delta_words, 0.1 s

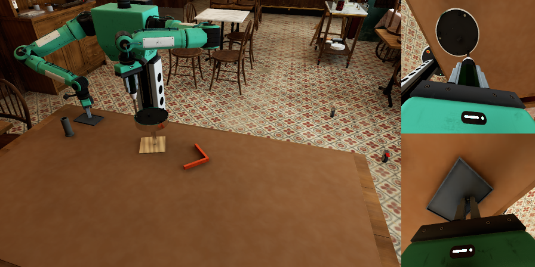R -676 849 1362, 0 100 1, -51 -1 86, 11. L -309 531 1082, -1 100 1, -65 1 -76, 33. Base. Camera 864, 0 59 81, 100 0 0

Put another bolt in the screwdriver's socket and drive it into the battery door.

R down 1 tipaway 0 close 3 L up 1 tipaway 0 close 32 B500500500
